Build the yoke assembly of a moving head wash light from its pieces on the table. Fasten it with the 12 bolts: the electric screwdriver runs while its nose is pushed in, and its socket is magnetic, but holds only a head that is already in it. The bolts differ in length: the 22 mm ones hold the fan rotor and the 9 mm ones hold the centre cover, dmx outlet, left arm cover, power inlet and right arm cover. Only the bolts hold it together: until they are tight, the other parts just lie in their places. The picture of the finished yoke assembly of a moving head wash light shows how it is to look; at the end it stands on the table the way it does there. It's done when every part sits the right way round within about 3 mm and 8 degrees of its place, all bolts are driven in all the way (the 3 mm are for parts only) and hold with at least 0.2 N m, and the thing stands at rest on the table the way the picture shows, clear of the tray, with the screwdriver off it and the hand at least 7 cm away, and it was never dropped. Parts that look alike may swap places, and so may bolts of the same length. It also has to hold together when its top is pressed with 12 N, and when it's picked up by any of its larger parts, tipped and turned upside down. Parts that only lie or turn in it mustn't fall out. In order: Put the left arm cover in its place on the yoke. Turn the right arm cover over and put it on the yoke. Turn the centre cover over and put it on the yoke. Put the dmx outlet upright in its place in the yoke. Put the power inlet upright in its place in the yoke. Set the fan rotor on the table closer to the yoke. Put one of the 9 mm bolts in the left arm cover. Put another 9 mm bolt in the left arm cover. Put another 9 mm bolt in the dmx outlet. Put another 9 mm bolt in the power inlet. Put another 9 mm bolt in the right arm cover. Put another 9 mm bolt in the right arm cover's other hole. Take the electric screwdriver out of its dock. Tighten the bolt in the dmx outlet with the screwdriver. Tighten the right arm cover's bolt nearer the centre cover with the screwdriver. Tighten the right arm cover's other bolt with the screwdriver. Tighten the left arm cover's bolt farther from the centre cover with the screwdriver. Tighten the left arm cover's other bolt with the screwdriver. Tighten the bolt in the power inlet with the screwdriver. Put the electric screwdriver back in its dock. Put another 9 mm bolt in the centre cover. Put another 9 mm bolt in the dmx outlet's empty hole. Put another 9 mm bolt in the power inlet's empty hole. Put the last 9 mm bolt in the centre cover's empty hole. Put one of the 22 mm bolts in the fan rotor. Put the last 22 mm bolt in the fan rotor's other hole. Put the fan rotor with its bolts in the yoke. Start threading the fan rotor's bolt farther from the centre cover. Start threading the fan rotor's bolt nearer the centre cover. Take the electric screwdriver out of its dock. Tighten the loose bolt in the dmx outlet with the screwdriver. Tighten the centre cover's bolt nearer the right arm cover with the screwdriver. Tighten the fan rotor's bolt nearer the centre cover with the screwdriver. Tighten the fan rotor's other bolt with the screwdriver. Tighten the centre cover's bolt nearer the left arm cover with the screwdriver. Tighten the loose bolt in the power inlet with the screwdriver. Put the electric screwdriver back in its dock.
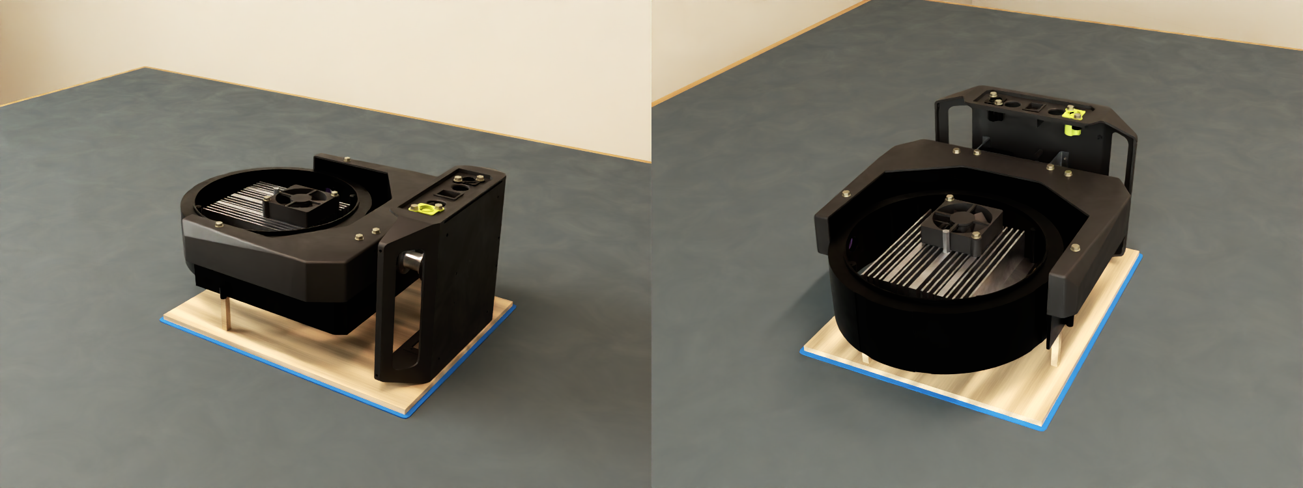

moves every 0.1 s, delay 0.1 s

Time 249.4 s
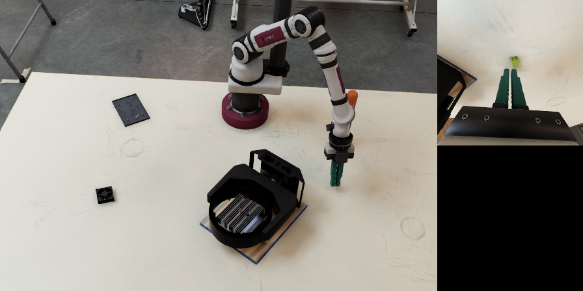C547 R592806495502596474600500505004

hold
R500500500
hold
hold
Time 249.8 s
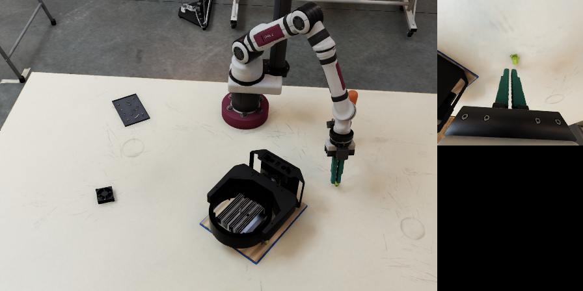C547 R592804496502596474600500505004

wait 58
R500496501499499500500
R500490503498498501500
R499489506495496501523
R499493509491492501500
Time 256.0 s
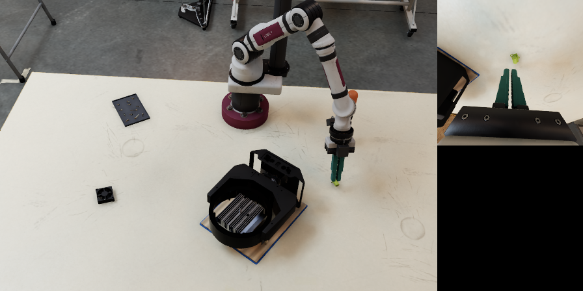C547 R592801496501596471600501507004

R499497513488489501500
R500499515487488501500
R501503515487489501500
R502507514487489501500
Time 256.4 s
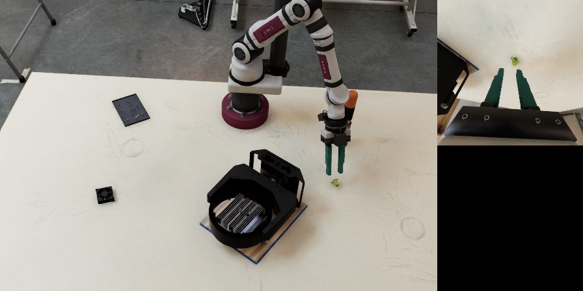C547 R592800502506589456597505523027

R503508513487489501500
R504509507491491500500
R504511499
R502508496499499500500
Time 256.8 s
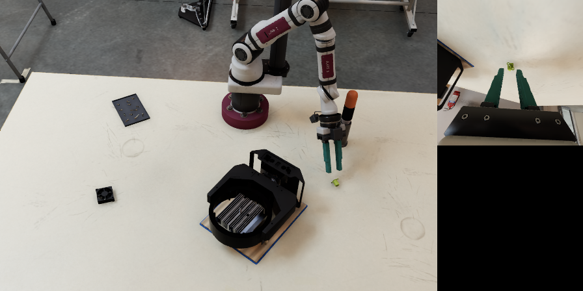C547 R593804507512582444593510535027

R501503498
hold
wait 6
R500501499
R501504496
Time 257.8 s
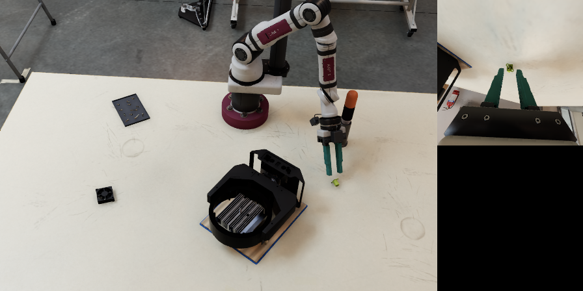C547 R593806506512582443593510535027

R502508494
R502509493
R502508494
R501506496
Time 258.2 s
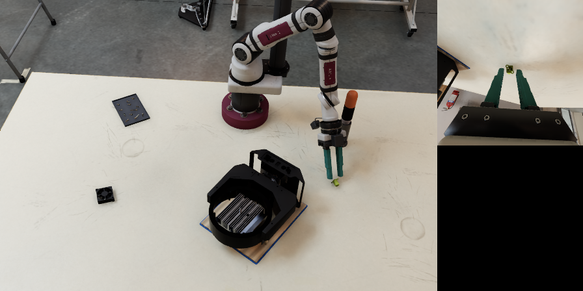C547 R594808504512582443593510535027

R501504497
hold
hold
R500500500500500500493
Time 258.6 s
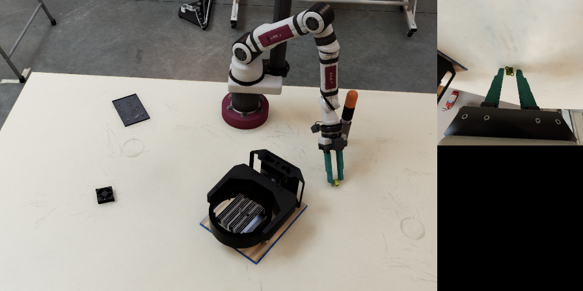C547 R594810502512582443593510535027

hold
hold
R500499500500500500493
hold
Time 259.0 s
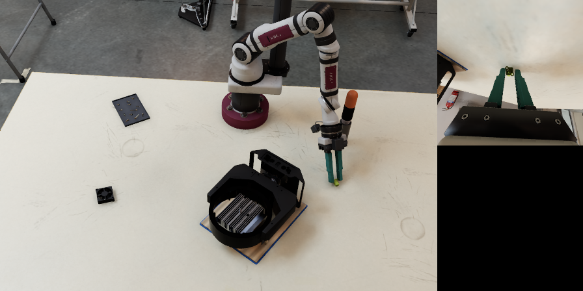C547 R594810502512581443593510535018

R500501500500500500493
hold
R500501500500500500493
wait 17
R500500500
R499495500
R499488500501500501500
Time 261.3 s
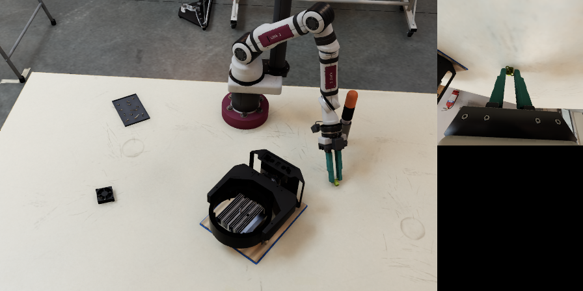C547 R594810502512581443593510535017

R492485500504503504500
R485487500508507507500
R487489500512508507500
R494490501515507505500
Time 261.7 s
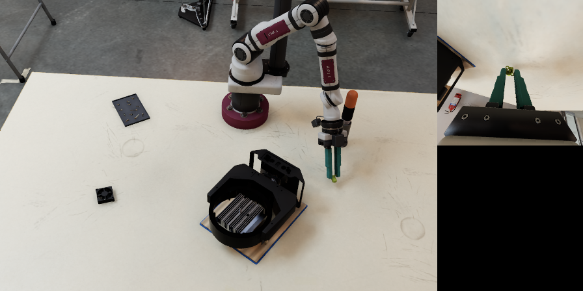C547 R591805502505585448594513531017

R499491501517507503500
R500494501519507503500
R500498503524507503500
R501502507527507503500
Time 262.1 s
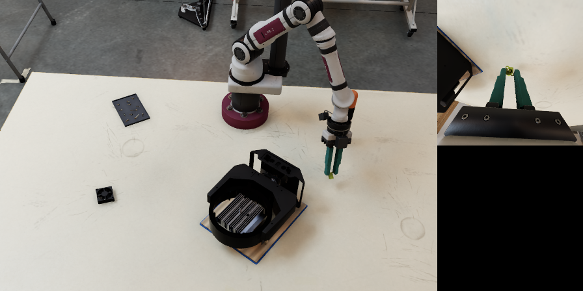C547 R589801502495595469596513524017

R503504511528506501500
R504504511527506500500
R505504510527506499500
R505503509527507499500
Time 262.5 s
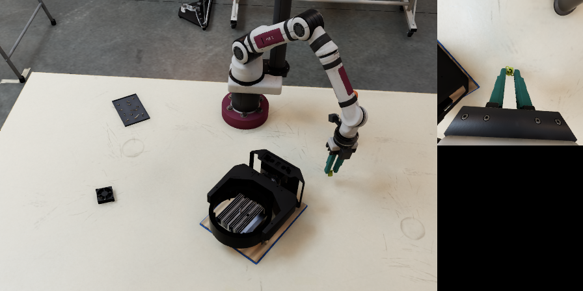C547 R590802505490599509598508518017

R505502508527508498500
R504501506526509497500
R502502504525511497500
R500504501522511498500
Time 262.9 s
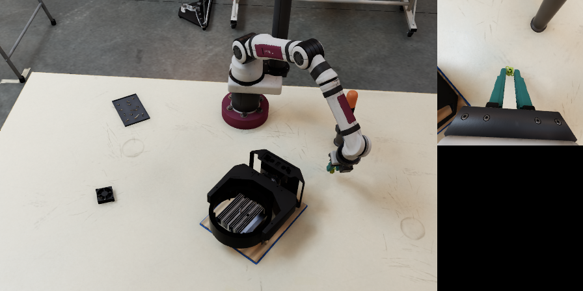C547 R592802507496588547600500508017

R499506500518510499500
R499511499512506500500
R499515500
R499514500
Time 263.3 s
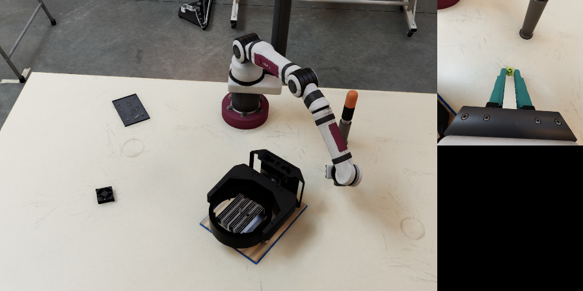C547 R592805507505572569600498494017

R500510500
hold
R500502500
hold
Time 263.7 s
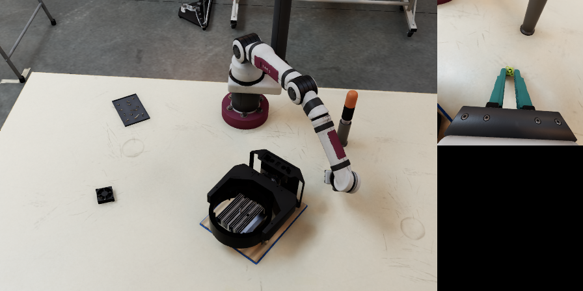C547 R592809507505572570600499494017

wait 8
R500502500500500500515
hold
R500501500499500500506
hold
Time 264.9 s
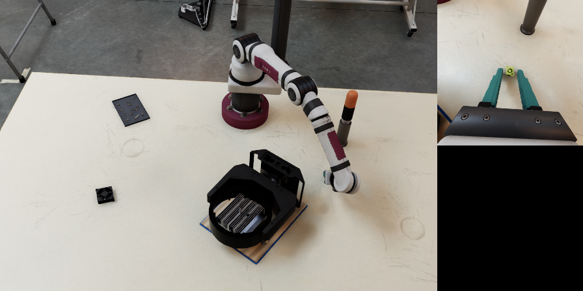C547 R592810507505571570600499494032

hold
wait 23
R499498498
R499493493
R499488488500500501500
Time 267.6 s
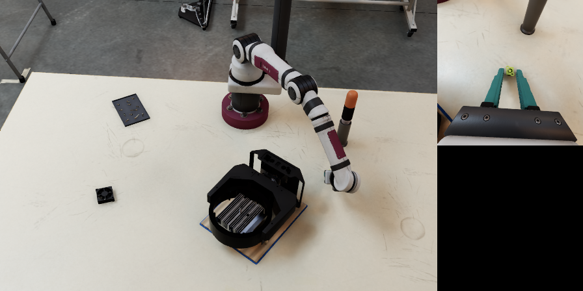C547 R592809506505572569600499494027

R497486486500500503500
R493488488497501508500
R488493494493501518500
R484497498489501526500
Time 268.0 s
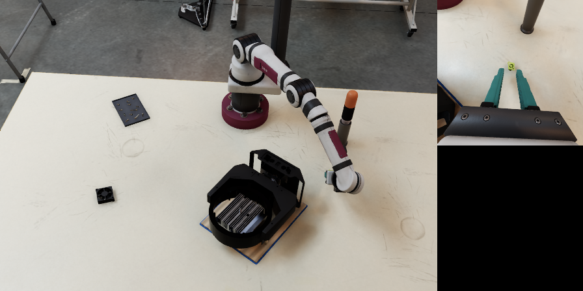C547 R591804501502574568600504493027

R482499499487501529500
R481499499486501530500
R481499499485501530500
R480498499484501530500
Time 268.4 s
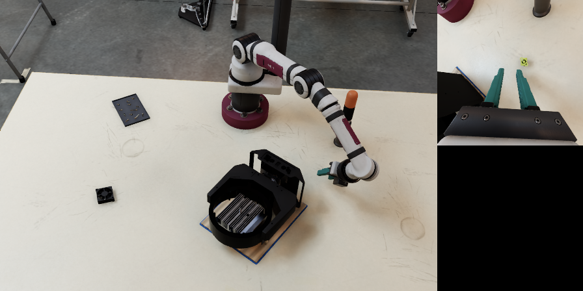C547 R584804500472579554591540487027

R479497500485501529500
R477497502485501529500
R476497504485502530500
R477497505484502530500
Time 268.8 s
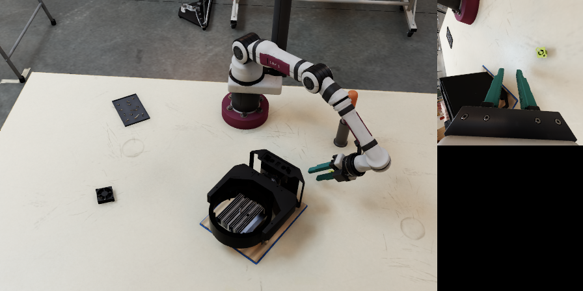C547 R575803500441571538566569472027

R478496505484501528500
R481497504486500524500
R486501502489500517500
R492502501493499510500
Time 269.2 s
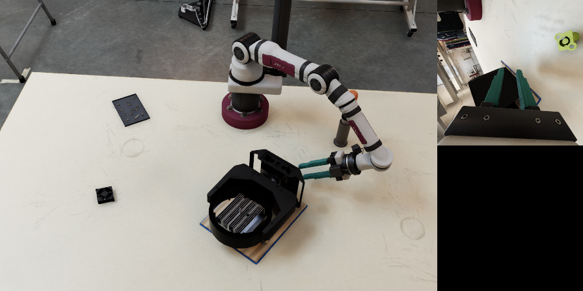C547 R566802502417551525535581454027

hold
R499500501499500501500
hold
R500500500
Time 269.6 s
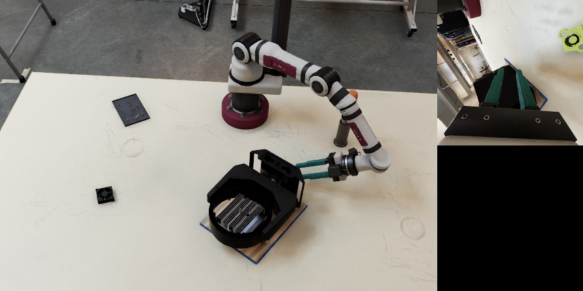C547 R564803502413545522529581448027

hold
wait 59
R503499501498503498500
R507497503494507495506
R512497505489513491500
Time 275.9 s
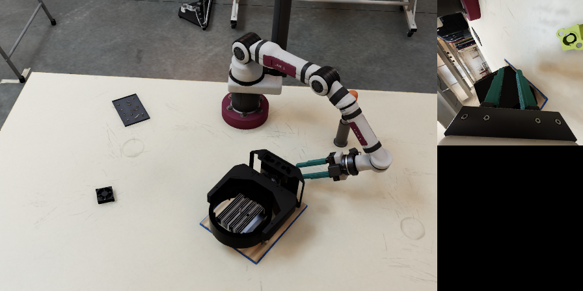C547 R565802502415547523529579445027

R517499505485518486500
R520501505482521484500
R522502504481522483497
R522502503481522482500
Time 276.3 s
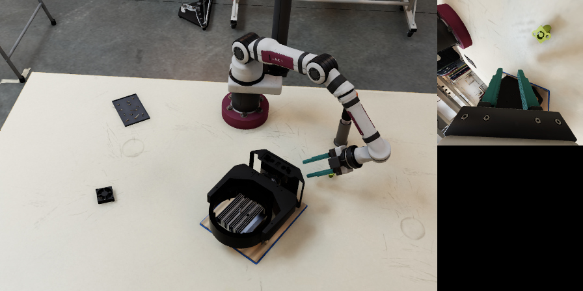C547 R572802504433568530525558423033

R522501503481522482500
R522500503481522483500
R522499503481522483500
R521499502481522482500
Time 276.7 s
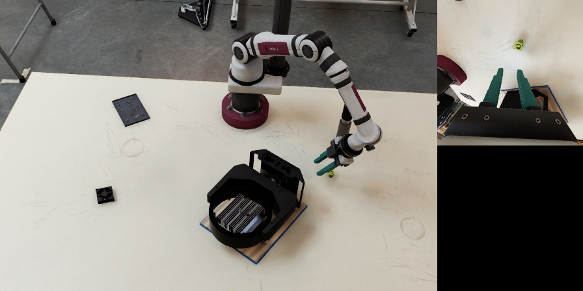C547 R580802506462589524508529405030

R521499502481522482500
R521500501483521482500
R521502500485520483500
R514507499490514489500
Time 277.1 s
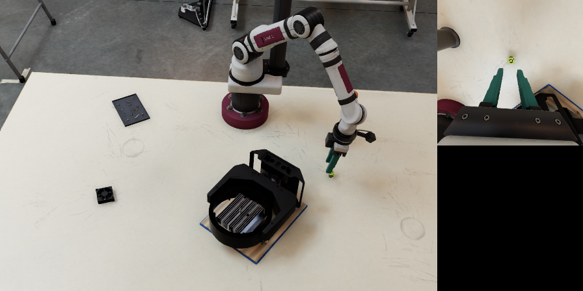C547 R588801507492599506481505402030

R506511499496506495500
R502510499
hold
R500501500
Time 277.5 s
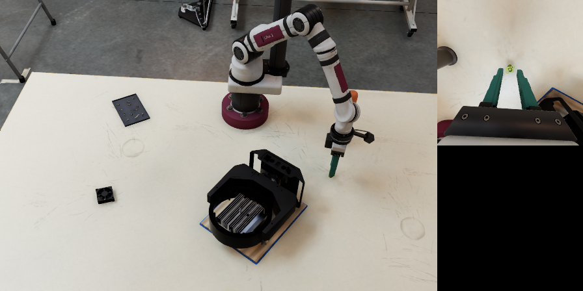C547 R591805507499600501473501404030

hold
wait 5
R500501500
R500505500
R500508500
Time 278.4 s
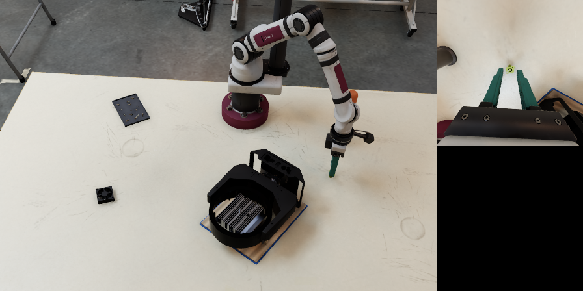C547 R591805507499600501473501404030

R500509500
R500507500
R500505500
R500503500
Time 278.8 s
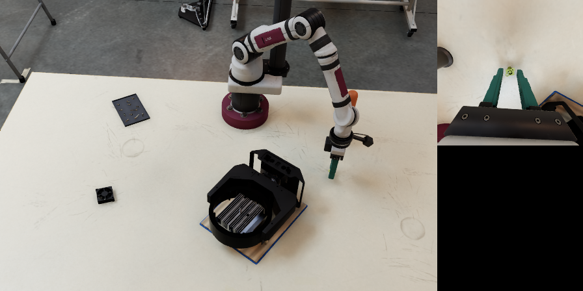C547 R591808507499600501473501404030

R500502500
hold
hold
R500500500500500500493
hold
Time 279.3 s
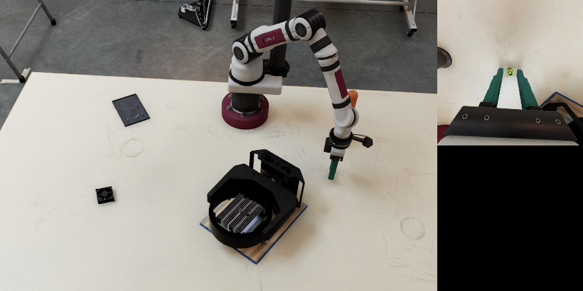C547 R591809507499600501473501404030

hold
R500500500500500500493
hold
R500500500499500500493
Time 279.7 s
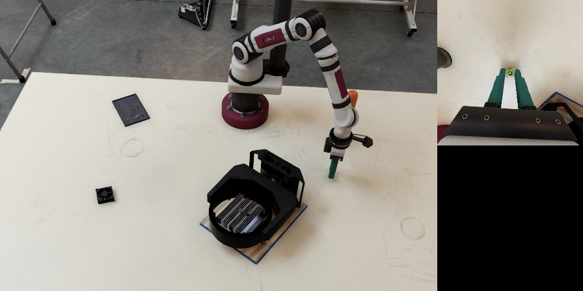C547 R591809507499600501473501404020

hold
R500500500500500500493
hold
hold
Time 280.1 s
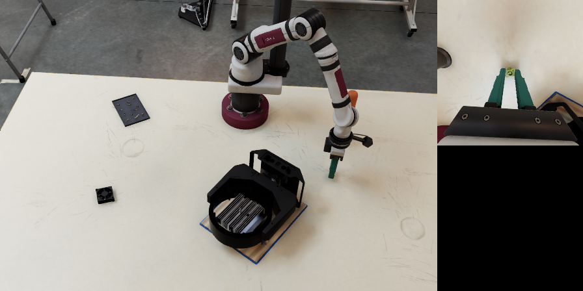C547 R591809507499600500473500404020

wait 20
R500498500
R500492500
R499484499
R494478495500503501500
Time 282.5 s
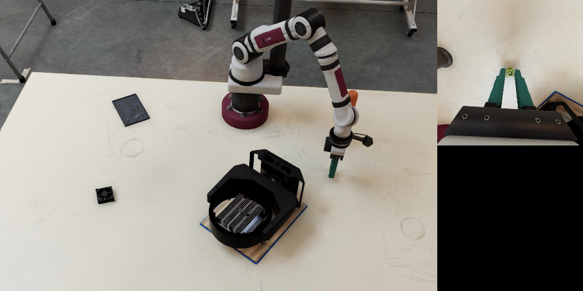C547 R591808507500600500473500404020

R487473490500507502500
R478468486501511504500
R471464484500514505500
R469461484500515505500
